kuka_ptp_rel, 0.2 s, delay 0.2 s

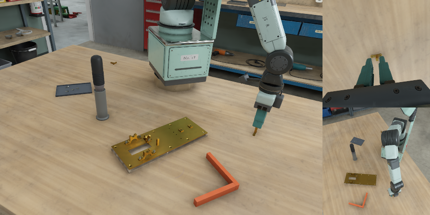R joints -90 59 22 99 -39 30 8, -135 445 50, 1 0 -100, -77 -63 0, 17. Camera 400 960 506, -28 -80 -53, -95 31 4

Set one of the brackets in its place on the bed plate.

PTP_REL {A1 -0.37, A2 0.89, A3 -0.47, A4 -0.42, A5 -0.27, A6 -0.58, A7 0.25}
